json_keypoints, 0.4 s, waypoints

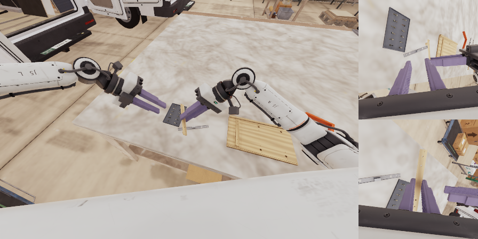R 439 -64 134, 2 67 -75, 4 74 67, 15. L 473 39 170, 0 -71 -71, 0 -71 71, 34. Base. Camera 141 -7 557, 56 -6 -82, -11 -99 0
{"right": {"points": [435.8, -143.9, 223.0, 438.1, -77.2, 121.8, 439.5, -50.9, 145.3]}, "left": {"points": [473.6, 123.8, 255.3, 473.4, 19.9, 189.5, 473.3, 57.9, 151.5]}, "base": [0.0, 0.0, 0.000]}

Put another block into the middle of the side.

{"right": {"points": [411.8, -264.6, 220.9, 418.7, -230.4, 105.7, 422.7, -212.2, 113.0]}, "left": {"points": [473.6, 123.4, 255.7, 473.3, 19.6, 189.7, 473.3, 57.7, 151.8]}, "base": [0.0, 0.1, 0.000]}
